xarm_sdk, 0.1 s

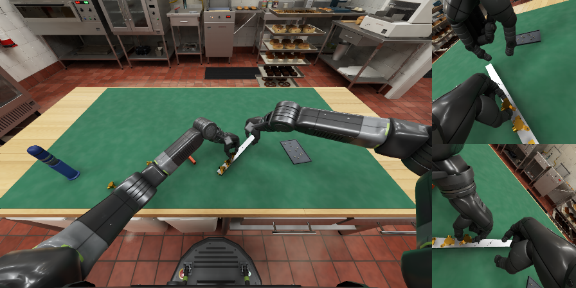R 529 -151 132, 0 0 -100, 94 35 0, 18, tips 14 24 124, 15 70 125, 6 44 74, -10 40 66, -21 39 59. L 513 -82 44, -19 -17 -97, -67 74 0, 10, tips 15 -29 124, 15 -63 125, 6 -45 63, -10 -43 56, -22 -42 51. Base. Head 0 46. Camera 105 -2 592, 65 0 -76, 0 -100 0
right.set_servo_cartesian([529.0, -150.9, 131.6, -180.0, 0.0, 110.3])
right.set_gripper_position(161)
right.move_thumb(14.5, 23.8, 124.2)
right.move_index(15.0, 70.4, 125.2)
right.move_middle(6.2, 43.6, 74.1)
right.move_ring(-9.7, 40.0, 66.1)
right.move_little(-21.2, 38.5, 58.9)
left.set_servo_cartesian([513.4, -81.7, 43.7, 180.0, -15.1, -138.1])
left.set_gripper_position(89)
left.move_thumb(14.9, -29.3, 124.2)
left.move_index(15.3, -63.5, 125.3)
left.move_middle(6.5, -45.2, 62.6)
left.move_ring(-10.0, -43.0, 55.9)
left.move_little(-21.9, -41.9, 50.8)
base.move(0.0, 0.0, 0.0)
head.move(0.0, 45.7)

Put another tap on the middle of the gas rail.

right.set_servo_cartesian([529.0, -151.0, 131.5, -180.0, 0.0, 110.3])
right.set_gripper_position(162)
right.move_thumb(14.7, 23.6, 124.1)
right.move_index(14.9, 70.6, 125.1)
right.move_middle(6.2, 43.8, 74.4)
right.move_ring(-9.8, 40.7, 65.9)
right.move_little(-21.1, 38.6, 59.0)
left.set_servo_cartesian([513.8, -82.2, 42.7, 180.0, -15.4, -137.8])
left.set_gripper_position(0)
left.move_thumb(15.5, -37.1, 122.3)
left.move_index(16.4, -55.6, 123.3)
left.move_middle(6.5, -45.3, 62.6)
left.move_ring(-10.1, -43.2, 55.8)
left.move_little(-21.5, -41.9, 50.8)
